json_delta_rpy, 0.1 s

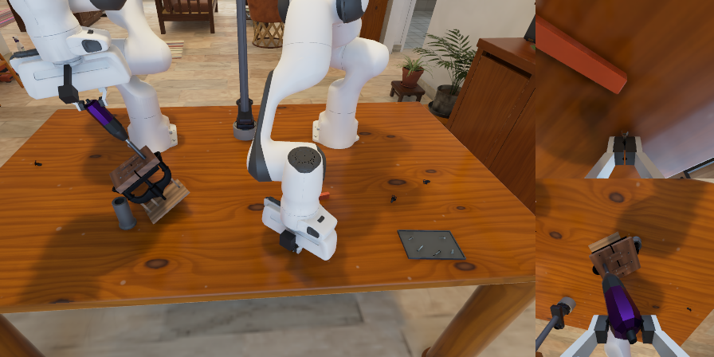R 446 -336 359, -7 9 -99, 19 -98 -10, 33. L 600 120 18, 1 0 -100, 67 74 0, 2. Camera 1118 3 669, -78 6 -63, 7 100 1

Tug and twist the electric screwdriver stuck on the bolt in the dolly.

{"right": {"grip": 0.30}, "left": {"position": {"x": 0.4, "y": 0.0, "z": -0.7}, "grip": 0.00}}
